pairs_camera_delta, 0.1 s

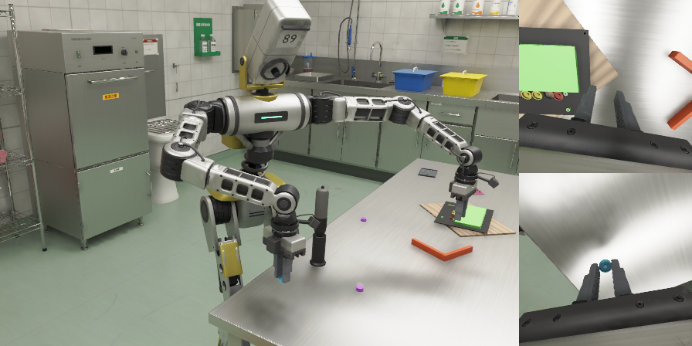R 59 261 1185, -3 95 31, 62 26 -74, 20. L 684 144 1576, -1 95 31, -67 22 -71, 30. Base. Camera 1443, 2 -95 -31

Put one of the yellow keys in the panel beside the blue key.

R: position x=-26 y=-34 z=-22 rotation rx=+0.0 ry=+2.9 rz=+0.9 grip=-2 | L: position x=-39 y=+11 z=-33 rotation rx=-0.2 ry=+2.3 rz=+1.0 | base forward=+0 left=+0 turn_left=+0.0
